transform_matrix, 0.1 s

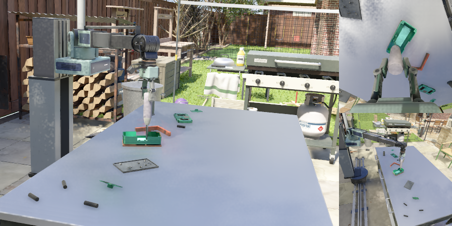R 696 -763 218, 1 -1 -100, -79 61 -1, 37. Base. Camera 1152 -2443 555, -20 95 -23, 97 22 5
matrix: -0.613 -0.790 0.013 0.696 -0.790 0.613 -0.005 -0.763 -0.004 -0.014 -1.000 0.218; gripper: 0.037
base: 0.000 0.000 0.000

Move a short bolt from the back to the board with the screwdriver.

matrix: -0.613 -0.790 0.010 0.696 -0.790 0.613 -0.008 -0.763 0.000 -0.013 -1.000 0.216; gripper: 0.000
